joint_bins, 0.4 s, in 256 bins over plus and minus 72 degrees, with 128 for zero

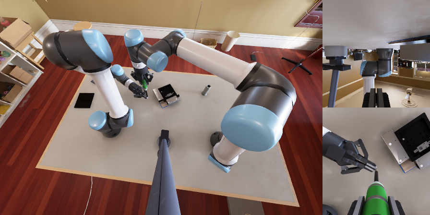R joints 55 19 76 95 91 55, 318 169 290, 1 0 -100, 0 -100 0, 31. L joints -17 22 128 71 48 7, 332 192 88, -50 -85 -14, 86 -51 0, 2. Camera -100 7 842, 42 5 -91, 12 -99 0

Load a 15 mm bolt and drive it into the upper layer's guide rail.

128 128 128 128 128 128 1 129 128 128 128 127 128 0
